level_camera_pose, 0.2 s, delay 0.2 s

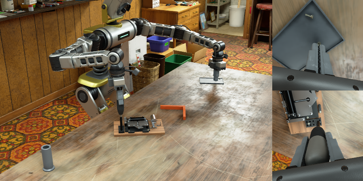R -84 678 1526, 7 100 1, 15 0 -99, 32. L 483 827 2164, -3 100 -2, 48 0 -88, 2. Base. Camera 853, -1 38 92, 100 2 0
R479670631507600501515500401032 L621707791497600498548500412002 B500500500

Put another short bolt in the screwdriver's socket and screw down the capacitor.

R479669631506600501517500401000 L621707791497600498548500412000
